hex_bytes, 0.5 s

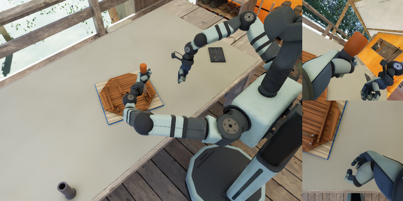R 124 894 813, -23 57 -79, -4 81 59, 6, tips 15 26 91, 15 53 92, 5 37 62, -8 34 55. L -17 804 811, 90 -4 43, 43 0 -90, 0, tips 29 -55 85, 16 -31 58, 5 -30 58, -8 -27 53. Base. Camera 994, -3 79 62, 100 4 0

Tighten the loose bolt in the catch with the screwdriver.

8017FC803800800800EB38008008008008008008008008008008008007AE7F17F3800800800FE1810828823800800800800800800800800800800800800
